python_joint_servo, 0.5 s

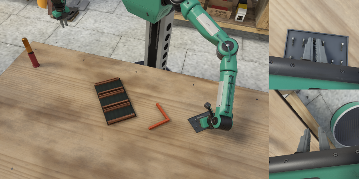R joints 45 83 -55 122 -99 84 130, 431 -440 160, 0 0 -100, -100 5 0, 18. L joints 54 71 -85 47 122 -95 28, 407 674 19, -32 -55 -77, -87 50 0, 6. Torso joints 646. Base. Camera 1186 827 1122, -49 -40 -77, -64 77 0
right.servo_j([0.779, 1.454, -0.952, 2.121, -1.736, 1.474, 2.270])
right.gripper.move(0.018)
left.servo_j([0.934, 1.234, -1.480, 0.822, 2.136, -1.658, 0.492])
left.gripper.move(0.006)
torso.move(0.646)
base.move(0.000, 0.000, 0.000)

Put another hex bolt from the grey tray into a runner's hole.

right.servo_j([0.779, 1.455, -0.952, 2.121, -1.736, 1.473, 2.270])
left.servo_j([0.978, 1.293, -1.461, 0.964, 2.093, -1.621, 0.593])
left.gripper.move(0.004)
